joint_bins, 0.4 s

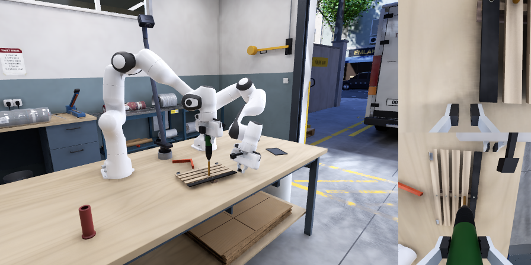R joints 54 7 -15 126 3 46 -46, 480 -13 985, 0 0 -100, 99 -12 0, 37. L joints -43 62 57 121 -54 32 -51, 580 136 799, -5 -39 -92, -99 12 1, 15. Camera 1359 -818 1316, -74 63 -23, 65 76 -3

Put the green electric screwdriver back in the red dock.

110 108 125 161 189 99 58 0 131 82 137 132 151 153 185 48
